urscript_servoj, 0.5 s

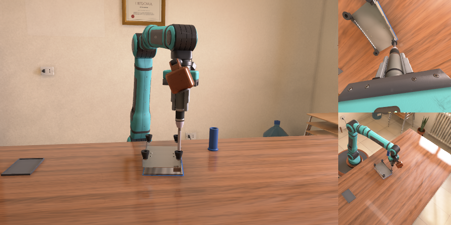R joints 19 9 85 0 86 33, 714 -224 245, 0 0 -100, 79 61 0, 30. Base. Camera 1427 -802 418, -78 58 -21, 59 80 2
servoj([0.3324, 0.1534, 1.4784, 0.0032, 1.4993, 0.5786])
rq_move(184)
set_base([0.000, 0.000, 0.0000])

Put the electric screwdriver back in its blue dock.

servoj([0.2132, 0.0522, 1.5296, 0.0004, 1.5467, 0.6979])
rq_move(208)
set_base([0.000, 0.000, 0.0001])
